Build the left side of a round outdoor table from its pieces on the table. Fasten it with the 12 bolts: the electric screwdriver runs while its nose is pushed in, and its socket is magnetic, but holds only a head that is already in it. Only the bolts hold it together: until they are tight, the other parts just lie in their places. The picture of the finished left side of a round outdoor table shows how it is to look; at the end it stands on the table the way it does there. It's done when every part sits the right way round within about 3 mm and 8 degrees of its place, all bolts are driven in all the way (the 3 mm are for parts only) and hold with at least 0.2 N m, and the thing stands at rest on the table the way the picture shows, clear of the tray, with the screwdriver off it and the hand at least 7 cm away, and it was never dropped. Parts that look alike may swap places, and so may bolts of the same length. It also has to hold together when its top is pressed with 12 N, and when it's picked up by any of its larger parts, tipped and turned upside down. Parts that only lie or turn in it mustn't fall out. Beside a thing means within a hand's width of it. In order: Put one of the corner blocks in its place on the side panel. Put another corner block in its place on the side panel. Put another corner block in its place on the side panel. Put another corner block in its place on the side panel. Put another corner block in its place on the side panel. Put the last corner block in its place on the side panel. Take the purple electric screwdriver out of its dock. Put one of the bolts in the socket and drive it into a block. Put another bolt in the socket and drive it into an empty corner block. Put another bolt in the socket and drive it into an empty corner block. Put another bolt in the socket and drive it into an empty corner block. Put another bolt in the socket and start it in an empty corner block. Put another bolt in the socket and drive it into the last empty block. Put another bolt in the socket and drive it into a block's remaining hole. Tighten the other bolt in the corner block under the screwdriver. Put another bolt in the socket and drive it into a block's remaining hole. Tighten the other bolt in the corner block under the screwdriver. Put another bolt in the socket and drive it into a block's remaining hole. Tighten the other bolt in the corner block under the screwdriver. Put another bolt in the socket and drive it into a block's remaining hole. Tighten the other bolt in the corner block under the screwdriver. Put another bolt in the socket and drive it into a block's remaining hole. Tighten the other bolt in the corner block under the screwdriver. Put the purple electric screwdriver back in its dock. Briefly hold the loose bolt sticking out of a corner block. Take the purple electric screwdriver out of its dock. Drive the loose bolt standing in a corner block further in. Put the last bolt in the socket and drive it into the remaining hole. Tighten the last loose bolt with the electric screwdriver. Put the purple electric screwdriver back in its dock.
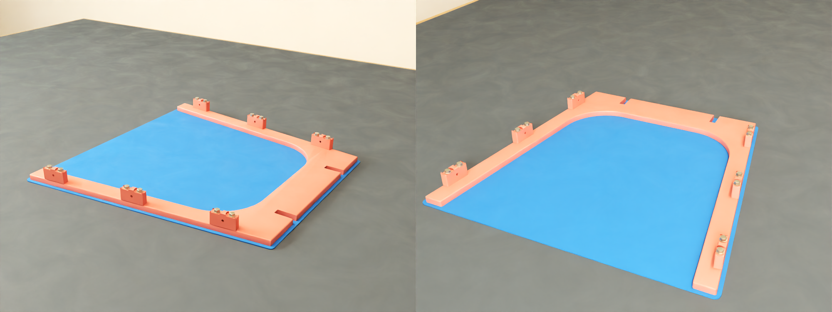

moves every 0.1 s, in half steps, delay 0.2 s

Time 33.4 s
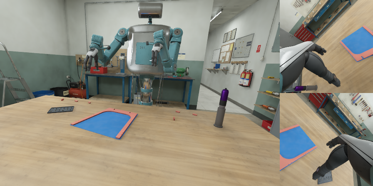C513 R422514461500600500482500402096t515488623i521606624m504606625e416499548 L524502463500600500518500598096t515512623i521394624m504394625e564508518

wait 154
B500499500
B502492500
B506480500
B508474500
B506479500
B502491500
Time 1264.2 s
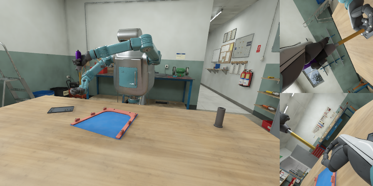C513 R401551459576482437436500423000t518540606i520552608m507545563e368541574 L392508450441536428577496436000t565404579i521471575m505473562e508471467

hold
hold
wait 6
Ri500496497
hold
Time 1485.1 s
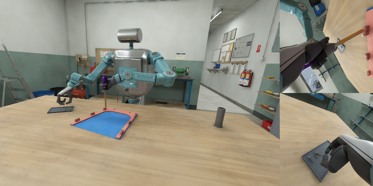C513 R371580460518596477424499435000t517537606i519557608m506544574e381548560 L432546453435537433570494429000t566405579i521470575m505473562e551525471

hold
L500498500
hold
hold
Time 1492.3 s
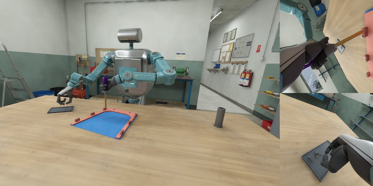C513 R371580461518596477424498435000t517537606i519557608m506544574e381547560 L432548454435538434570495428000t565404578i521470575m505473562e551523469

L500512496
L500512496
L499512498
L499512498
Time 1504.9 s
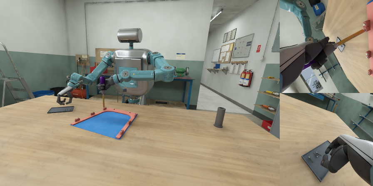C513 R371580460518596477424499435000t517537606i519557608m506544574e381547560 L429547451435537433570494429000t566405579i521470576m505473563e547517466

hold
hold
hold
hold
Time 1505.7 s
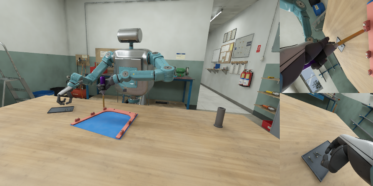C513 R371580460518596477424499435000t517537606i519557608m506544574e381547560 L429547451435537433570494429000t566405579i521470576m505473563e547517466

L500508500
L500514500
L501514497
hold
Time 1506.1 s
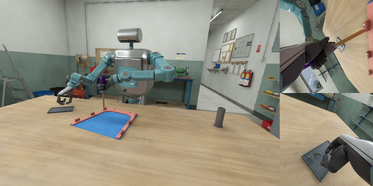C513 R371580461518596477424498435000t517537606i519557608m506544574e381547560 L429547451435537433570494429000t566405579i521470576m505473563e547517466

L501510497500500500500
hold
L500508500
L500510500
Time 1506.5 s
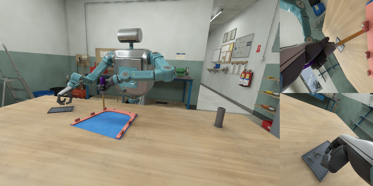C513 R371580461518596477424498435000t517537606i519557608m506544574e381547560 L429548451435538434570494429000t566405579i521470576m505473563e547517466

hold
L500510500
hold
L500510500
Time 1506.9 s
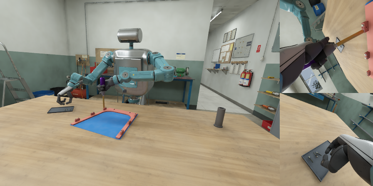C513 R371580461518596477424498435000t517537606i519557608m506544574e381547560 L429548451435538434570494429000t566405579i521470576m505473563e547517466

L500510500
L500512500
hold
hold
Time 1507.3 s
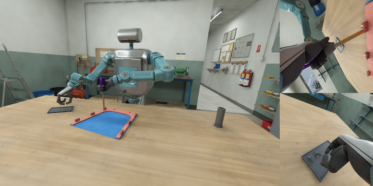C513 R371580461518596477424498435000t517537606i519557608m506544574e381547560 L429549451435538434570494429000t566405579i521470576m505473563e547517466

hold
hold
hold
L502510499
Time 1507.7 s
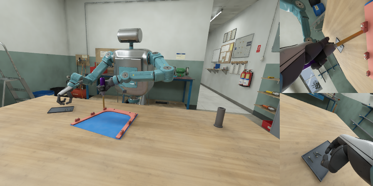C513 R371580461518596477424498435000t517537606i519557608m506544574e381547560 L429549451435538434570494428000t566405579i521470576m505473563e547517466

hold
hold
L500510500
hold
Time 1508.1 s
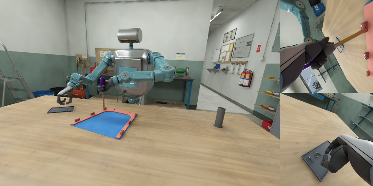C513 R371580461518596477424498435000t517537606i519557608m506544574e381547560 L429549451435538434570494428000t566405579i521470576m505473563e547517466

hold
L500510500
hold
hold
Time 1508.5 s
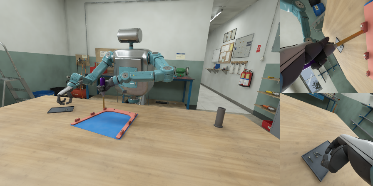C513 R371580461518596477424498435000t517537606i519557608m506544574e381547560 L429549451435538434570494428000t566405579i521470576m505473563e547517466

hold
L500510500
hold
hold
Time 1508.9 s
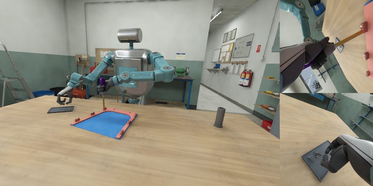C513 R371580461518596477424498435000t517537606i519557608m506544574e381547560 L429549451435538434570494428000t566405579i521470576m505473563e547517466

L502510499
hold
L500512500
hold
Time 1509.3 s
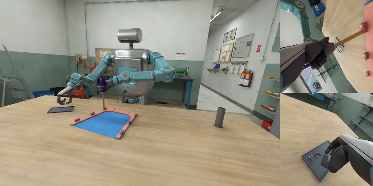C513 R371580461518596477424498435000t517537606i519557608m506544574e381547560 L429549451435538434570494428000t566405579i521470576m505473563e547517466

L500510500
hold
hold
hold
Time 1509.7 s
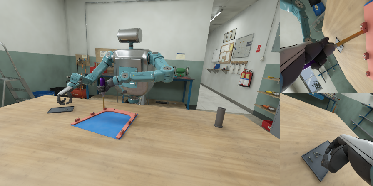C513 R371580461518596477424498435000t517537606i519557608m506544574e381547560 L429550451436538434570494429000t566404578i521471575m505474562e547518466

Le500490496
hold
L502506499
L503502501
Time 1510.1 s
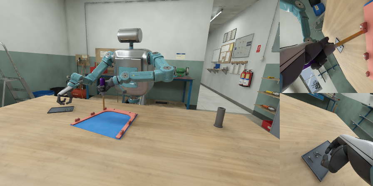C513 R371580461518596477424498435000t517537606i519557608m506544574e381548560 L429550451435538434570494429000t566404578i521470576m505473562e546515465

L503500501
L501502502
L492506506495500493500
L479508512490500483500
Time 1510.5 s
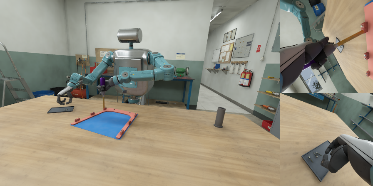C513 R371580461518596477424498435000t517537606i519557608m506544574e381548560 L429549451435538434570494429000t566404578i521470576m505473562e547515465

L470512516487500475500
L469516518483500472500
L468516521483500471500
L470514520483500471500
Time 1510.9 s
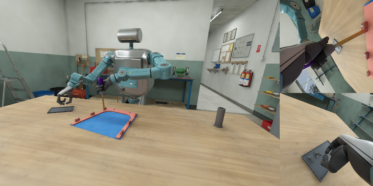C513 R371580461518596477424498435000t517537606i519557608m506544574e381548560 L424550453441541431568479429000t566404578i521471576m505473562e537511463

L481508511489500481500
L495500502
L505488496502500505500
L510478493505500511500
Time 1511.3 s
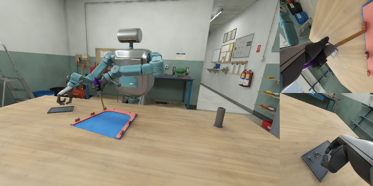C513 R371580461518596477424499435000t517537606i519557608m506544574e381548560 L419552457448544427563462432000t565404578i521470576m505473562e527507462

L508472494508500512500
L506474493508500512500
L502484495
hold
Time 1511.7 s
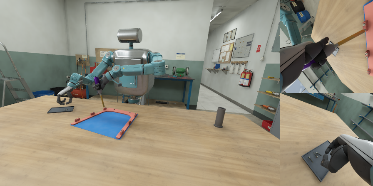C513 R371580460518596477424498435000t517537606i519557608m506544574e381548560 L421548455445542428565469431000t565404579i521470576m505473563e532507462

hold
hold
hold
hold
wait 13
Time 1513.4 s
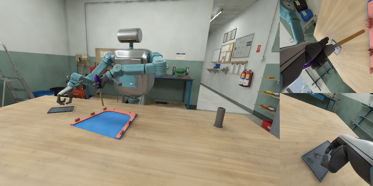C513 R371580460518596477424499435000t517537606i519557608m506544574e381548560 L421547455444542429566471431000t565404579i521470576m505473563e533507462

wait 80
R499500498500498500500
R500502496500494500500
R499506494500486500500
R500510489500478500500
R501514487500474500500
R500518485500472500500
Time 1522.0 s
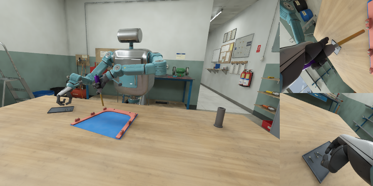C513 R371581459520596479431499428000t517537606i519557608m506544574e379546560 L421547455444542429566471431000t565404579i521470576m505473563e533507462

R499518487500474500500
R500518491500480500500
R500514496498488501500
R501510497
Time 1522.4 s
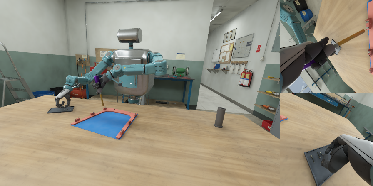C513 R371585456523596483445499416000t517537606i519557608m506544574e378544558 L421547455444542429566471431000t565404579i521470576m505473563e533507462

R500508500
hold
hold
hold
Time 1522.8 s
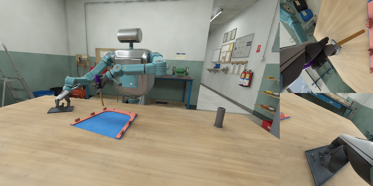C513 R371587456524596483447498415000t517537606i519557608m506544574e378544558 L421547455444542429566471431000t565404579i521470576m505473563e533507462

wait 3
R500502500
R500504500
R499506503
R499508503
R500508500
R502506499
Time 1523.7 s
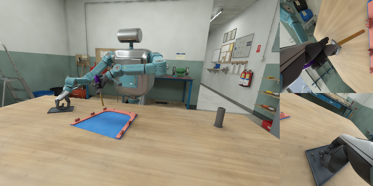C513 R371588456524596483447498415000t517537606i519557608m506544574e378545558 L421547455444542429566471431000t565404579i521470576m505473563e533507462

R500500500
hold
hold
hold
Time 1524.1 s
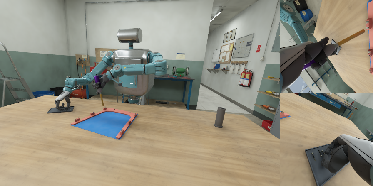C513 R371588456524596483447498415000t517537606i519557608m506544574e378545558 L421547455444542429566471431000t565404579i521470576m505473563e533507462

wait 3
Rt500503501i500496500
Rt500504500i500495500
Rt500504500
R500502500t500504500i500496500
Rt500500499i500499499
